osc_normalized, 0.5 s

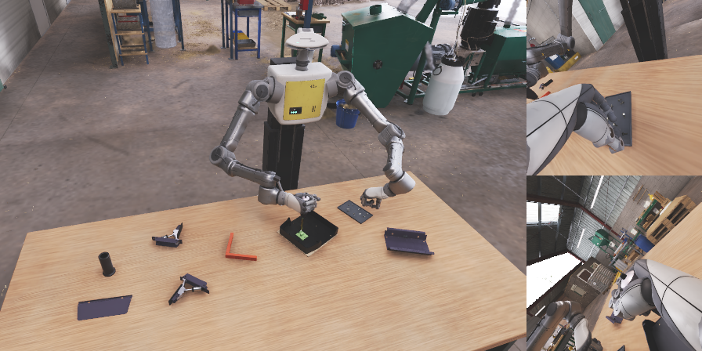R 660 -126 954, 1 100 4, 100 -2 2, 0, tips 22 61 117, 21 38 77, 5 37 76, -10 33 70. L 627 175 814, -6 6 -100, 65 76 0, 2, tips 17 -37 122, 19 -65 124, 7 -46 80, -11 -44 71. Base. Camera 1674 -729 1892, -77 26 -58, 29 95 4

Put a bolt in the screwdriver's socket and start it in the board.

[0.001, -0.002, -0.004, 0.000, 0.000, 0.000, 1.00, 0.000, 0.000, 0.000, 0.000, 0.000, 0.000, 0.003, 0.001, -0.006, 0.000, 0.000, 0.000, -0.001, 0.001, -0.002, 0.000, 0.000, 0.000, 0.95, 0.000, 0.000, 0.000, 0.000, 0.000, 0.000, 0.000, 0.000, 0.000, 0.000, 0.000, 0.000, 0.000, 0.000, 0.000]
